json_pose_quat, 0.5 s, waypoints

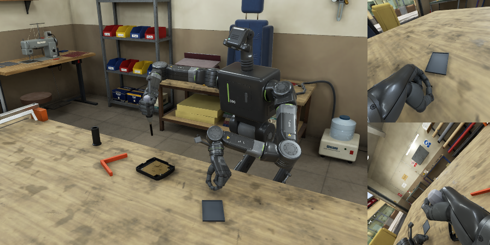R 548 -134 268, 6 100 0, 100 -6 0, 0, tips 35 64 103, 20 37 69, 5 36 69, -9 31 65, -21 30 63. L 569 228 14, 40 -9 -91, -17 -99 2, 0, tips 18 -39 106, 19 -51 108, 7 -44 64, -10 -42 57, -22 -41 52. Base. Camera 1341 903 734, -63 -68 -39, -73 69 -2
{"right": {"position": [0.548, -0.134, 0.268], "rotation": [0.485, -0.514, -0.487, -0.514], "gripper": 0.000, "thumb": [0.035, 0.064, 0.103], "index": [0.020, 0.037, 0.069], "middle": [0.005, 0.036, 0.069], "ring": [-0.009, 0.031, 0.065], "little": [-0.021, 0.030, 0.063]}, "left": {"position": [0.569, 0.228, 0.014], "rotation": [0.028, 0.975, -0.080, 0.207], "gripper": 0.000, "thumb": [0.018, -0.039, 0.106], "index": [0.019, -0.051, 0.108], "middle": [0.007, -0.044, 0.064], "ring": [-0.010, -0.042, 0.057], "little": [-0.022, -0.041, 0.052]}, "base": [0.000, 0.000, 0.000]}

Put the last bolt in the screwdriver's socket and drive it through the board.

{"right": {"position": [0.548, -0.133, 0.269], "rotation": [0.486, -0.517, -0.486, -0.511], "thumb": [0.034, 0.066, 0.101], "index": [0.021, 0.046, 0.057], "middle": [0.005, 0.044, 0.059], "ring": [-0.011, 0.043, 0.054], "little": [-0.022, 0.041, 0.047]}, "left": {"position": [0.565, 0.229, 0.020], "rotation": [0.028, 0.975, -0.080, 0.206], "thumb": [0.018, -0.044, 0.103], "index": [0.020, -0.047, 0.105], "middle": [0.007, -0.044, 0.063], "ring": [-0.010, -0.043, 0.056], "little": [-0.021, -0.042, 0.051]}, "base": [0.001, 0.000, 0.000]}
